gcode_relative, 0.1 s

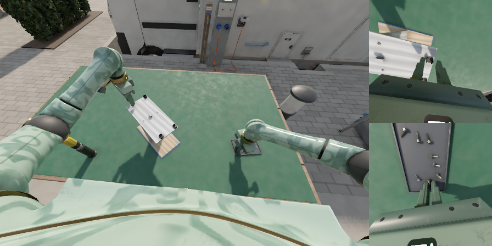R 401 -271 17, 0 0 -100, -93 -36 0, 7. L 514 316 223, 0 1 -100, 66 75 0, 28. Base. Head 5 57. Camera 113 7 676, 54 5 -84, 9 -100 0

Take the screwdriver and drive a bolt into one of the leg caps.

T1 G91 G1 X0.0 Y0.0 Z0.0 A0.0 B0.0 C0.0 S8.6
T2 G91 G1 X-3.7 Y3.9 Z4.8 A-0.1 B-0.1 C3.9 S61.8
